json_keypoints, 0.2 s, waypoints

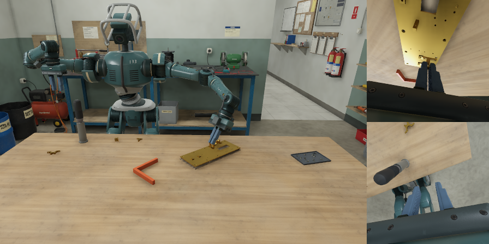R 342 -297 1045, 0 0 -100, -17 -99 0, 32. L 556 499 846, 32 -43 -85, 81 59 0, 5. Base. Camera 1586 373 1347, -93 -1 -37, -1 100 0
{"right": {"points": [341.1, -297.3, 1165.4, 346.0, -271.5, 1045.4, 337.1, -322.6, 1045.3]}, "left": {"points": [517.9, 550.7, 947.5, 566.0, 506.5, 846.1, 546.0, 491.9, 846.0]}, "base": [0.0, 0.0, 0.000]}

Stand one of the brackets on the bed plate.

{"right": {"points": [341.0, -297.3, 1165.3, 345.9, -271.6, 1045.4, 337.0, -322.6, 1045.3]}, "left": {"points": [513.8, 549.5, 929.5, 571.0, 491.6, 840.8, 555.1, 479.5, 840.7]}, "base": [-0.1, -0.2, 0.000]}
